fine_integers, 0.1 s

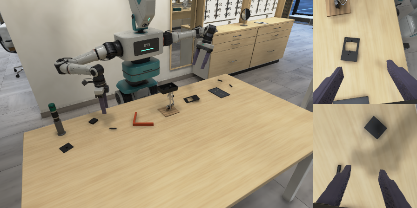R 280 -409 105, 1 1 -100, -85 52 -1, 57. L 337 320 240, -3 -34 -94, -100 8 0, 90. Base. Camera 1342 -708 784, -71 46 -53, 56 83 -3
27993,-40905,10504,-15302,27271,27,5728,33660,31958,24005,19388,-21128,3458,8998,0,0,0

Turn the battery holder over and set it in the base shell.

25156,-44960,8605,-10761,29491,-9,6428,33607,31974,23965,19393,-21140,3451,8999,12,0,2
